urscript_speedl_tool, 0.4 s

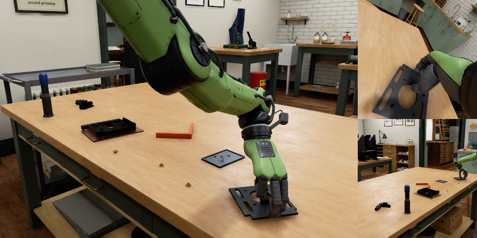R 192 363 570, -1 100 0, 12 0 -99, 40, tips 14 21 124, 24 74 125, 6 77 126, -10 43 56. Base. Camera 389, 0 29 96, 100 1 0

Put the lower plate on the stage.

speedl(in_tool([-0.001, 0.001, -0.023, -0.01, 0.00, -0.02]), a=5)
rq_move(189)
set_thumb([0.000, 0.000, 0.000])
set_index([0.000, 0.000, 0.000])
set_middle([0.000, 0.000, 0.000])
set_ring([0.000, 0.000, 0.000])
set_base([0.000, 0.000, 0.000])
